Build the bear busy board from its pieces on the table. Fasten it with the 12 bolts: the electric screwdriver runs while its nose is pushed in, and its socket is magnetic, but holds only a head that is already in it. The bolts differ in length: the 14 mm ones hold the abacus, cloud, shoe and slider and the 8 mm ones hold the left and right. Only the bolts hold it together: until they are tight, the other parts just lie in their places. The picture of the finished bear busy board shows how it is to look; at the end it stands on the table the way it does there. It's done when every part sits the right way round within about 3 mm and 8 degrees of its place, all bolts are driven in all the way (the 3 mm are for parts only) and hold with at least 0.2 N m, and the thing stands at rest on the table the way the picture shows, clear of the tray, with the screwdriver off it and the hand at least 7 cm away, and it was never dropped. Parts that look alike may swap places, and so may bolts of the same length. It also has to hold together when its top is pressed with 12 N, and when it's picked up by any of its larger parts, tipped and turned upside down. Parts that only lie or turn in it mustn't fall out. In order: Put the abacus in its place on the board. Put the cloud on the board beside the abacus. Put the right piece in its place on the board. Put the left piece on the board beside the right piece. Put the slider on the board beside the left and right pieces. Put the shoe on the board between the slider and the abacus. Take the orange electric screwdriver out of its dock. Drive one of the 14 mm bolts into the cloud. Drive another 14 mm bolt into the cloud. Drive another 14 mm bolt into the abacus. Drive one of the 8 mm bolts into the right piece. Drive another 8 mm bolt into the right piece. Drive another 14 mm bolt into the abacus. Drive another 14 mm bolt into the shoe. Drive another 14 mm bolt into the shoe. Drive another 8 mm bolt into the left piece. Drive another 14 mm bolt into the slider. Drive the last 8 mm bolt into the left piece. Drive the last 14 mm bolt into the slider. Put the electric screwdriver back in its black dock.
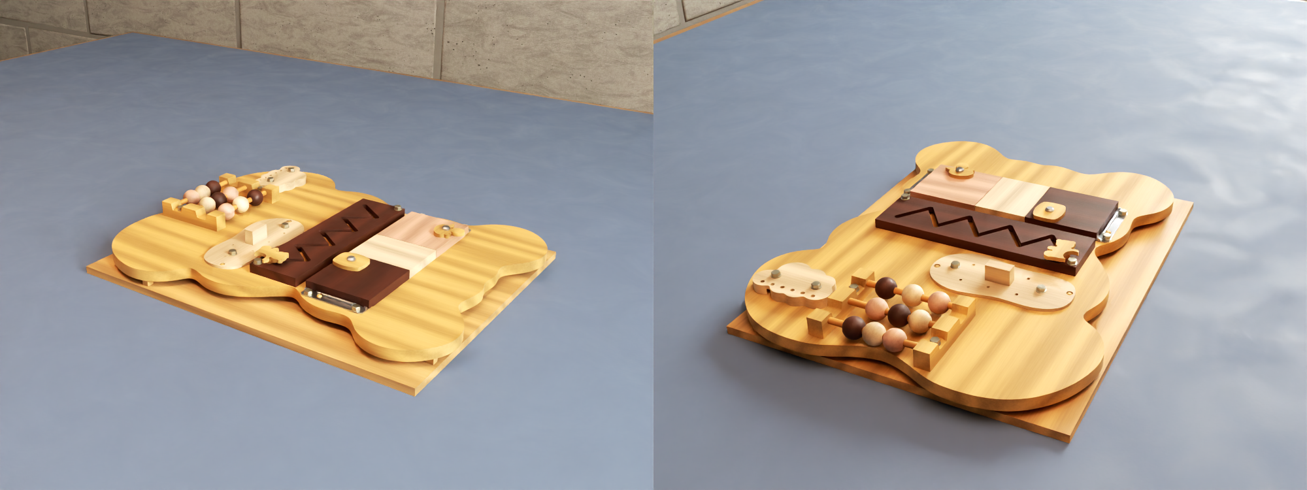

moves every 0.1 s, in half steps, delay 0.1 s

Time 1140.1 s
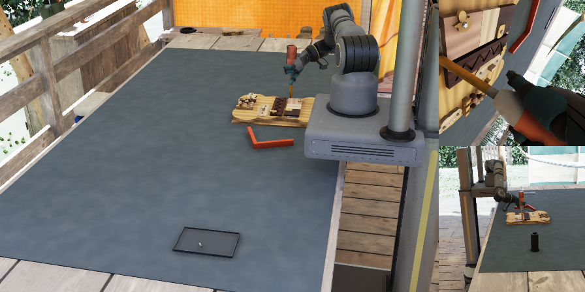C527 R551673743416538538461505408000t558579565i517526567m504521556e589611683

hold
hold
hold
hold
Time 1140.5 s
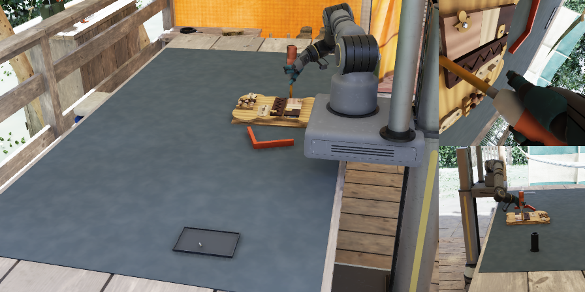C527 R551673743416538538461505408000t558579565i517526567m504521556e589611683

R498506500
hold
hold
R500506498
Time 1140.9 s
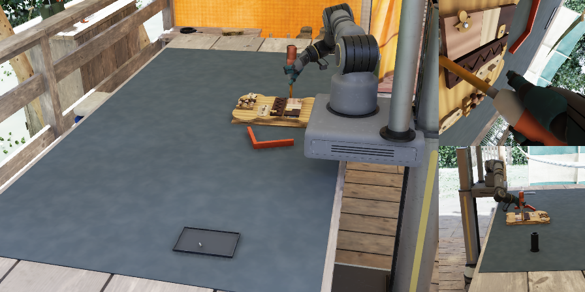C527 R551673743416538538461505408000t558579565i517526567m504521556e589611683

hold
hold
hold
hold
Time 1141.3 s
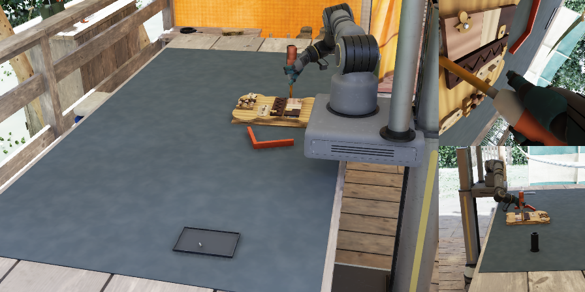C527 R552673743416538538461505408000t558579565i517526567m504521556e589611683

hold
hold
hold
hold
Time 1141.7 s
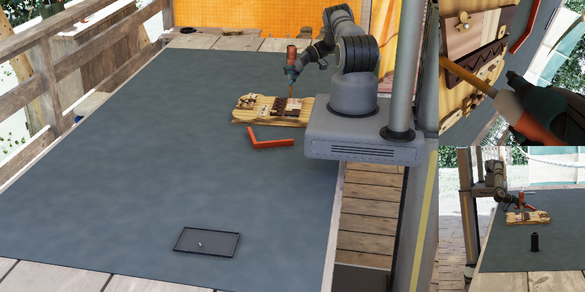C527 R551673743416538538461505408000t558579566i517526567m504521556e590611683

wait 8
R500504500
R498500500500498500500
R498498498500496500500
R498494498
R500494498
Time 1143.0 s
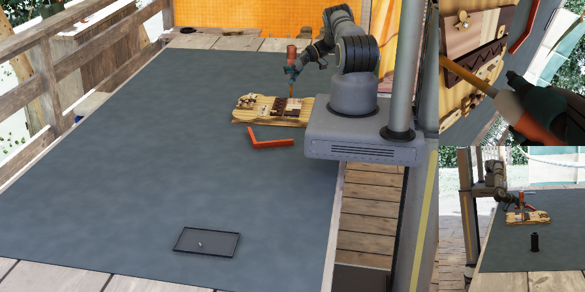C527 R551673743415538537462505408000t558579566i517526567m504521556e590611683

R500492498500498500500
R500488498
R498484498
R498486500
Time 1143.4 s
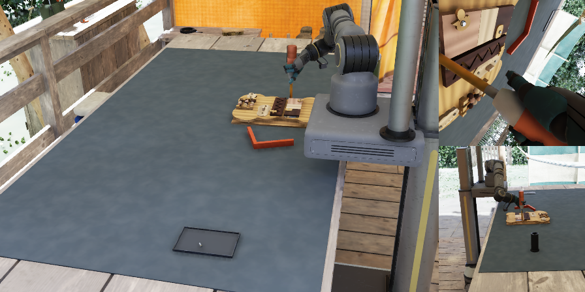C527 R551671742415538536463505407000t558579566i517526567m504521556e590611683

R498488500
R498490500
hold
hold
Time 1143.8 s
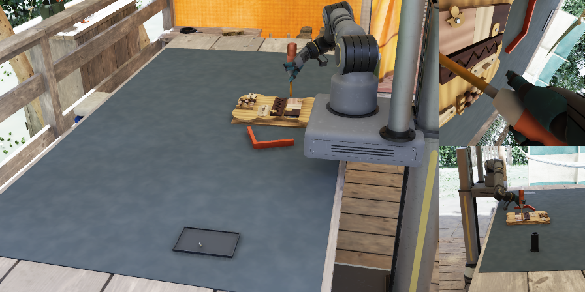C527 R551670742415538536463505407000t558579566i517526567m504521556e589610683

hold
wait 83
R492484490499500496500
R481466475500500492500
R459464450501500486500
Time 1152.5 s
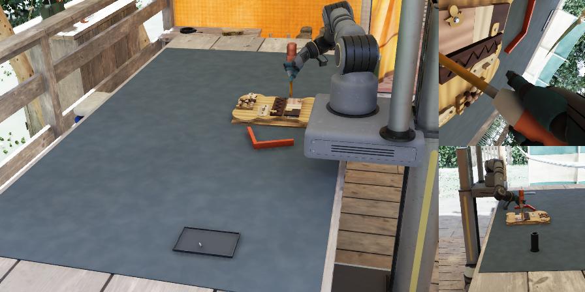C527 R551669742415538536463505407000t558579566i517526567m504521556e589608682

R443476424503500478500
R430490405502498474500
R425496394502498472500
R425498392502500472500
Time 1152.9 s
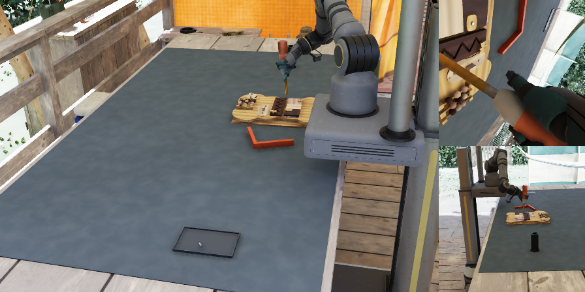C527 R542665731420547537463511408000t558579566i517526567m504521556e580590676

R425498392504500472500
R425500390503500474500
R425504390503502476500
R428508388503504478500
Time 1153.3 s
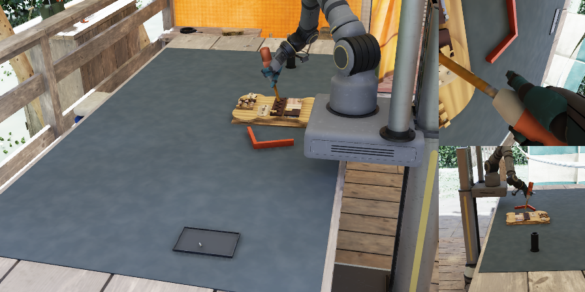C527 R529665711429558539465519408000t558579566i517526567m504521556e570575663

R430510387503504478500
R432508387504504480500
R434506386503504484500
R438506387503506486500
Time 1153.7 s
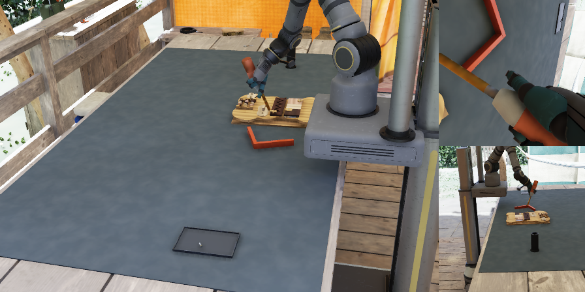C527 R516668691438566542466526410000t558579566i517526567m504521556e566566649

R443504385503506488500
R445504386502506490500
R447502386503508495500
R451502387503508497500
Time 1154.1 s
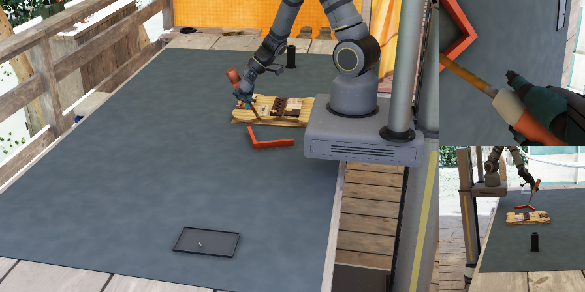C527 R505669671445569546464530412000t558579566i517526567m504521556e565562639

R454502390502510498500
R458500391500510500500
R460500389499510504500
R463498388501510506500
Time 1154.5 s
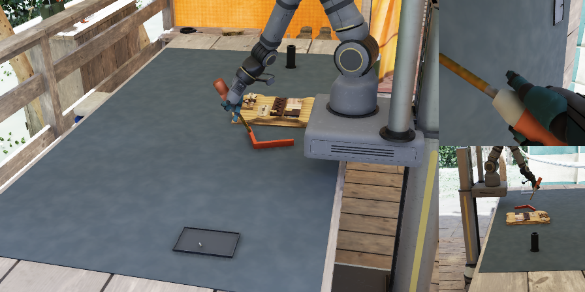C527 R496670651449569551459533415000t558579566i517526567m504521556e564560631

R467498389501512506500
R469496389500512508500
R471496387500512510500
R473494388500514510500
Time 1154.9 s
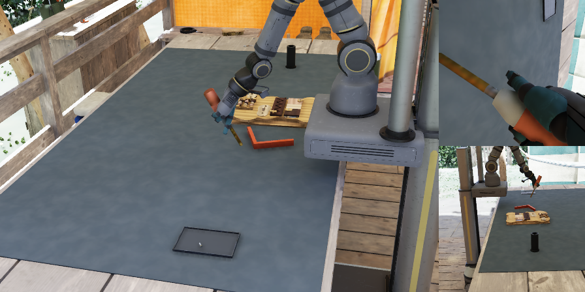C527 R489669630449566555452532418000t558579566i517526567m504521556e561560621

R477492387499514512500
R482494386499514512500
R484494386499514514500
R485494386499514514500e497520430
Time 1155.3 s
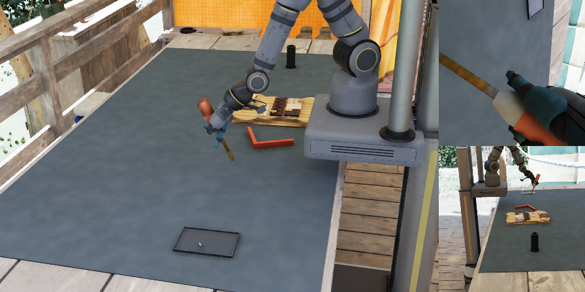C527 R485669610449562559444528422000t558579566i517526567m504521556e559562607

R485494386501512515500
R488494385501512515500
R488494383501512516500
R491494381501512516500
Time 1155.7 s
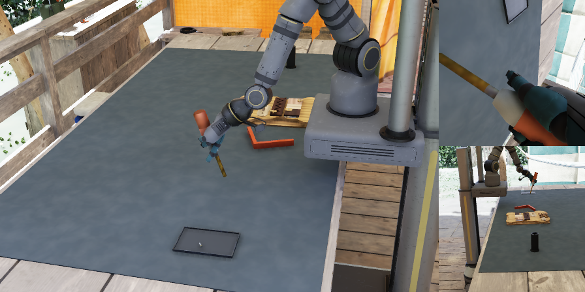C527 R482668589449557564435523427000t558579566i517526567m504521556e559566594

R491494381501512515500
R491496379503512515500
R493498380503510515500
R495502380503508515500
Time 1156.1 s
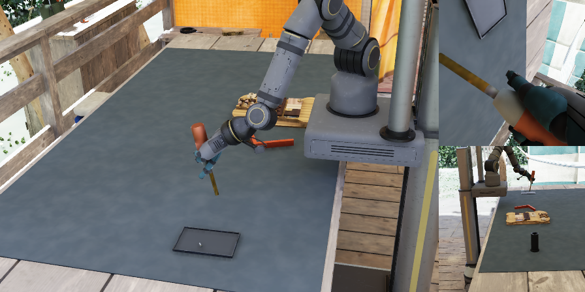C527 R479667567448551569428518433000t558579565i517526567m504521556e558574582

R495506380501508516500
R497508379501508516500
R497510381503506517500
R498514393503504515500
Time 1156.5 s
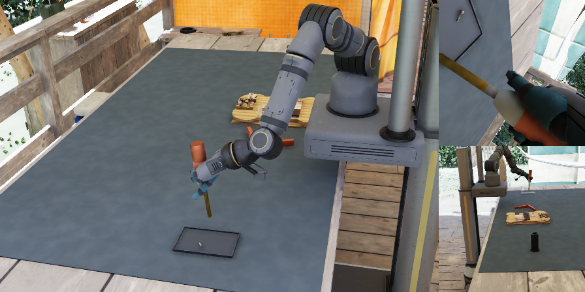C527 R478668545448544573423512438000t558579565i517526567m504521556e557587571

R498518412501502513500
R498514444500502510500
R498506473
hold
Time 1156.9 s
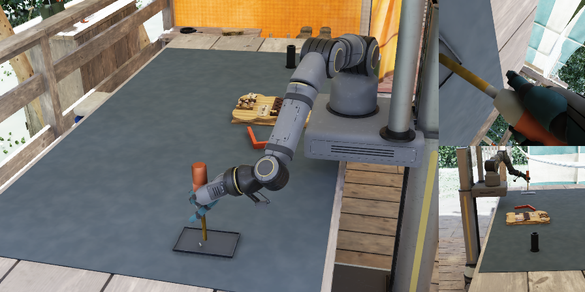C527 R478671527447538576420507440000t558579565i517526567m504521556e557603563

hold
R500496502498498500500
hold
hold
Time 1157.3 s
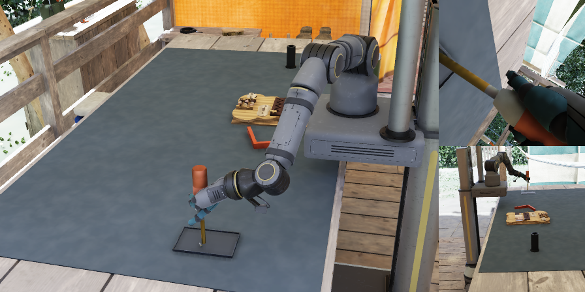C527 R478671526446538575420506440000t558579565i517526567m504521556e557605563

hold
hold
R500498502
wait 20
R499498504
R493506513
R485516521
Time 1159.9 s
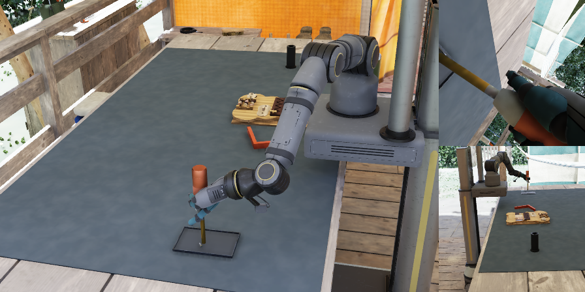C527 R478671526446538575420506440000t558579565i517526567m504521556e557604563

R487520522
R493516513500500500500
R497510503
R500508500
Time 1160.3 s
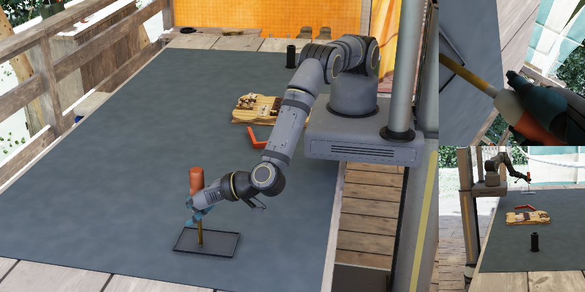C527 R476675529446538575420506440000t558579565i517526567m504521556e556606563

R500504502
R500502502498498500500
R494502501498488500500
R488500497500476500500
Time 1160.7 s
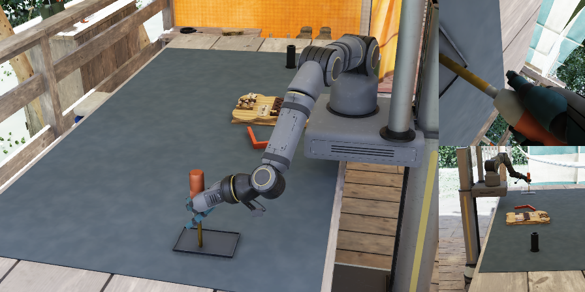C527 R476676529446538575420505440000t558579565i517526567m504521556e555607563

R484500497500464500500
R482500496500458500500
R480500496500456500500
R480500496500456500500
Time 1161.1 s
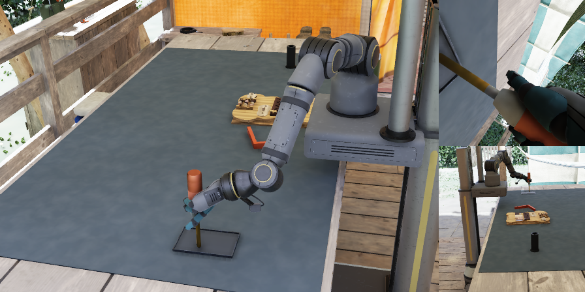C527 R473676528432538563433505426000t558579565i517526567m504521556e556601564

R482500496500456500500
R482500496500456500500
R483500494500456500500
R483500492500454500500
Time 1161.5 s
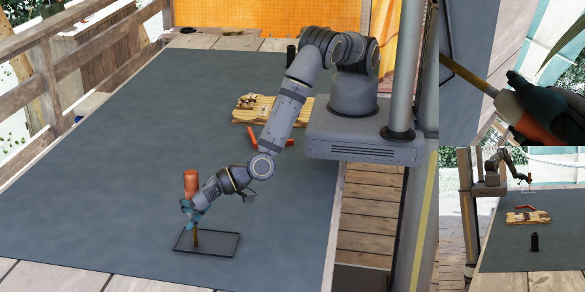C527 R469676526418538542456505410000t558579565i517526567m504521556e556596566

R485500493500454500500
R485500493500454500500
R485500493500454500500
R485500493500454500500
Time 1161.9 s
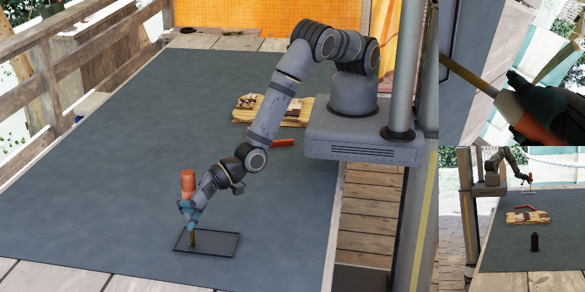C527 R467676524409538518483506402000t558579565i517526567m504521556e551593571

R486500491498454500500
R486498491498454502500
R488498491498454502500
R488498491498454502500
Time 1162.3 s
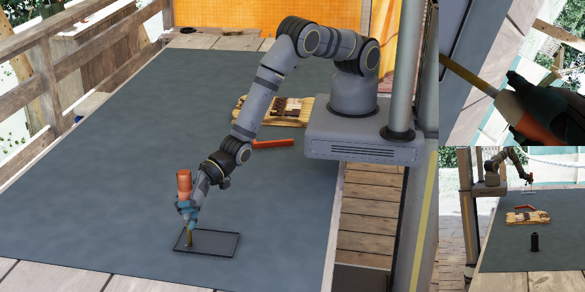C527 R464676521408539492511506401000t558579565i517526567m504521556e544593579

R488498491498454502500
R490498492498454502500
R490498492498454502500
R491498492500454502500
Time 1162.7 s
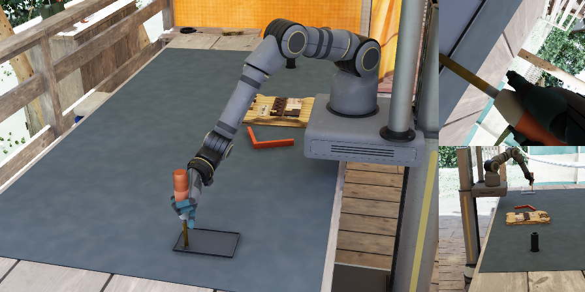C527 R462676518414538467537505407000t558579565i517526567m504521556e537597586

R491498492500454502500
R494498491498454500500
R493498492498456500500
R495498493498460500500
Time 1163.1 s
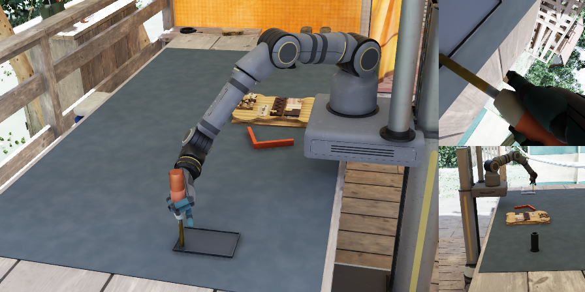C527 R461676516426538445562505421000t558579565i517526567m504521556e533604588

R495498495500472502500
R497498497500484502500
R495498497
R494498499i500498492
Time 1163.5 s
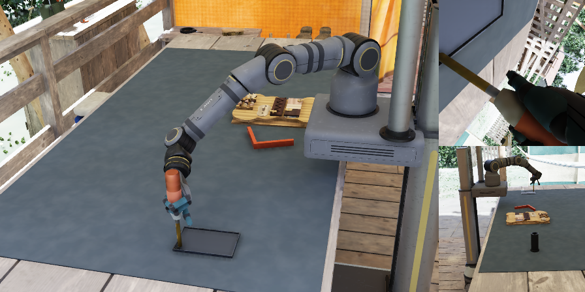C527 R461676514438538431575505435000t558579565i517526567m504521556e532614589

R494496499
R496494501
hold
hold
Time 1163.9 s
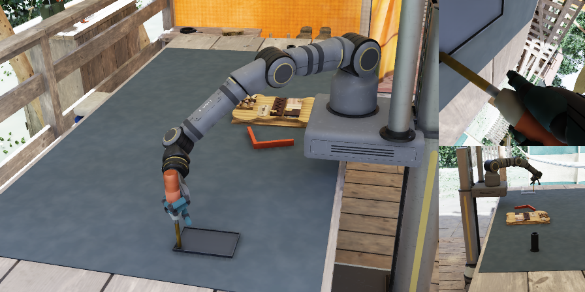C527 R460676514439538431576505435000t558579565i517526567m504521556e531616589

hold
hold
hold
hold
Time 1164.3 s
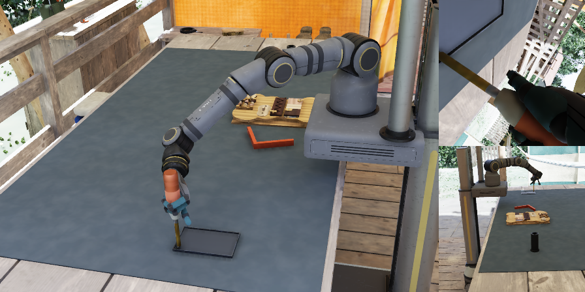C527 R460676514439538431576505435000t558579565i517526567m504521556e531615589

hold
hold
hold
hold
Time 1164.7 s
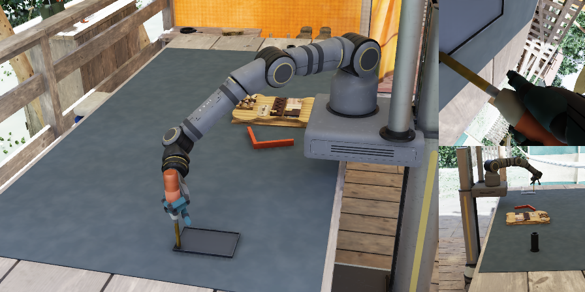C527 R460676514439538431576505435000t558579565i517526567m504521556e531615589

hold
hold
hold
hold
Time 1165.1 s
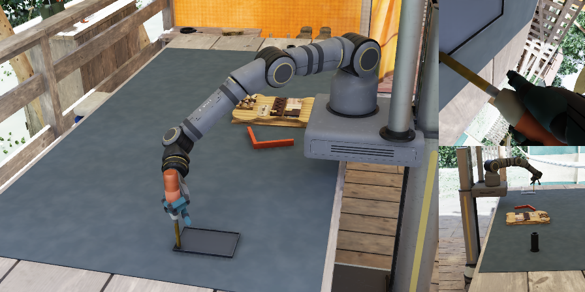C527 R460676514439538431576505435000t558579565i517526567m504521556e531615589

hold
hold
hold
hold
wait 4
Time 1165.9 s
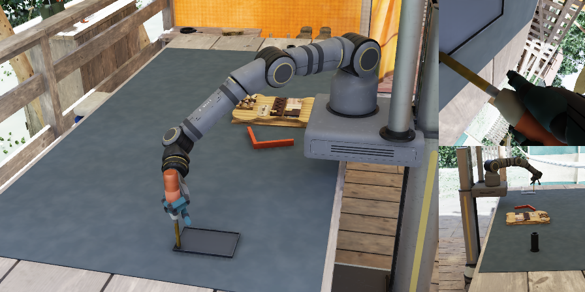C527 R460676514439538431576505435000t558579565i517526567m504521556e531615589

hold
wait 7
R500494500
R502488500
R502484502498502500500
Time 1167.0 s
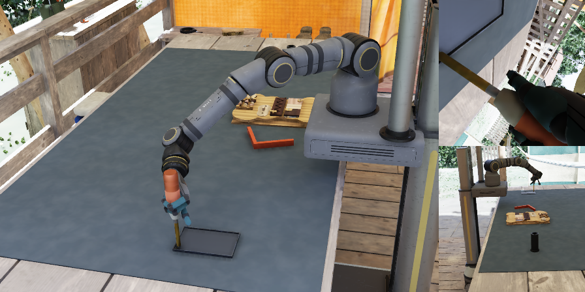C527 R460676514439538431576505435000t558579565i517526567m504521556e531615589

R499480504499504496500
R493480505498510489500
R484486507498518481500
R478492508497526475500
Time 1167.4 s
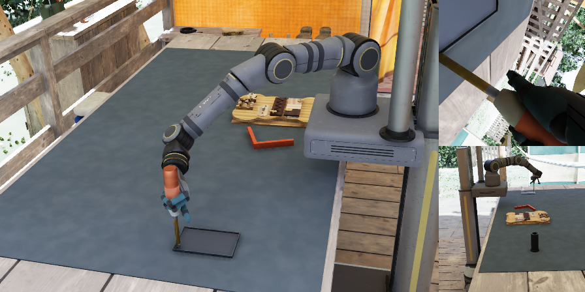C527 R460673514437539432574503433000t558579565i517526567m504521556e532612589

R473496511498530471500
R470500514497532469500
R470502516497532469500
R472504518495532466500
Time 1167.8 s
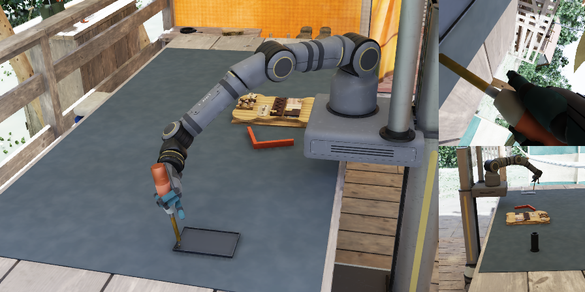C527 R455673516434549443561490421000t558579565i517526567m504521556e532612589

R475506519495532466500
R477510522495532466500
R479514522497532469500
R480518524497532469500
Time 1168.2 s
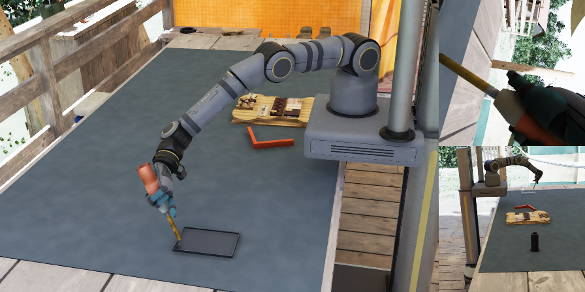C527 R450675520435561454540476412000t558579565i517526567m504521556e531612590

R482520525497532469500
R484520525495532468500
R488522526495532468500
R492524527497534469500
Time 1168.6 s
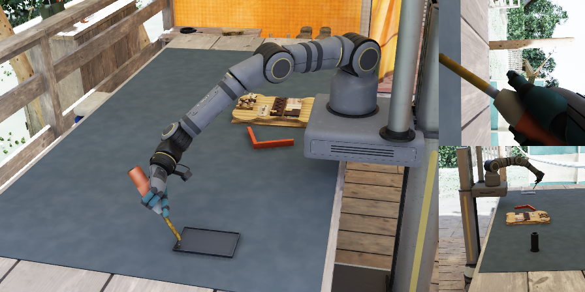C527 R447680524440572465516468407000t558579565i517526567m504521556e531613590

R494524527497534469500
R498524528497534469500
R500524529497534469500
R502524529497534469500
